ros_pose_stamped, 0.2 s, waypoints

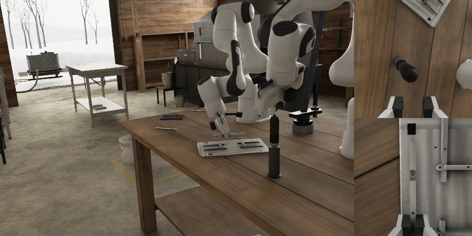R 407 -90 47, -29 13 -95, 42 91 -1, 6. L 488 347 267, -24 -35 -91, -95 -12 29, 24. Camera 1281 1202 523, -42 -87 -24, -89 45 -6
right_pose: {position: {x: 0.4069, y: -0.0897, z: 0.0469}, orientation: {x: -0.215, y: -0.963, z: -0.032, w: 0.160}}
right_gripper: {position: 0.0055}
left_pose: {position: {x: 0.4878, y: 0.3468, z: 0.2671}, orientation: {x: 0.749, y: -0.626, z: 0.021, w: 0.213}}
left_gripper: {position: 0.0241}

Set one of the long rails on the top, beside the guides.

right_pose: {position: {x: 0.4069, y: -0.0897, z: 0.0359}, orientation: {x: -0.215, y: -0.963, z: -0.032, w: 0.159}}
right_gripper: {position: 0.0000}
left_pose: {position: {x: 0.4934, y: 0.3908, z: 0.2534}, orientation: {x: 0.841, y: -0.509, z: -0.012, w: 0.183}}
